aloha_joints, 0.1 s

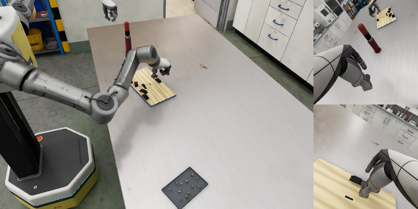R joints 54 35 -49 95 46 -67 49, 739 -74 55, -5 20 -98, 96 27 0, 16, tips 16 28 122, 17 73 124, 7 47 80, -11 44 71. L joints 60 97 -63 96 127 -54 -46, 580 520 152, 1 0 -100, -64 77 0, 7, tips 17 -34 122, 18 -68 124, 7 -47 80, -11 -43 71. Torso joints 609. Base. Camera 406 -1070 794, 22 70 -67, 95 -30 0
[1.044, 1.685, -1.108, 1.669, 2.219, -0.951, -0.809, 0.07, 0.017, -0.034, 0.122, 0.018, -0.068, 0.124, 0.007, -0.047, 0.080, -0.011, -0.043, 0.071, 0.945, 0.619, -0.861, 1.650, 0.797, -1.168, 0.858, 0.15, 0.016, 0.028, 0.122, 0.017, 0.073, 0.124, 0.007, 0.047, 0.080, -0.011, 0.044, 0.071, 0.609, 0.000, 0.000, 0.000]

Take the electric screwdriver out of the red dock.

[1.044, 1.686, -1.108, 1.669, 2.219, -0.950, -0.809, 0.07, 0.017, -0.034, 0.122, 0.018, -0.068, 0.124, 0.007, -0.047, 0.080, -0.011, -0.043, 0.071, 0.947, 0.621, -0.859, 1.650, 0.803, -1.170, 0.855, 0.15, 0.016, 0.028, 0.122, 0.017, 0.073, 0.124, 0.006, 0.047, 0.080, -0.011, 0.044, 0.071, 0.609, 0.000, 0.000, 0.000]
